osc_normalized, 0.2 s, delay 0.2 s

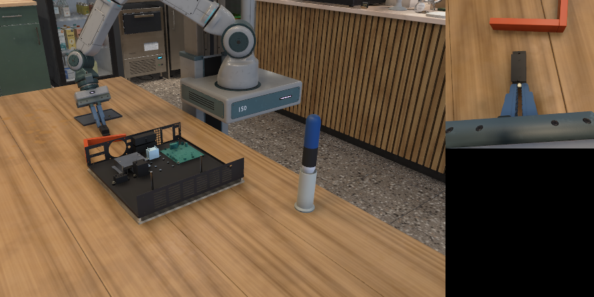R -137 -443 780, 48 2 -88, -9 -99 -7, 6. Base. Camera 1146 -868 1304, -72 54 -43, 59 81 0

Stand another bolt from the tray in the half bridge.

[0.003, 0.004, 0.003, 0.000, 0.000, 0.000, 0.62, 0.000, 0.000, 0.000]
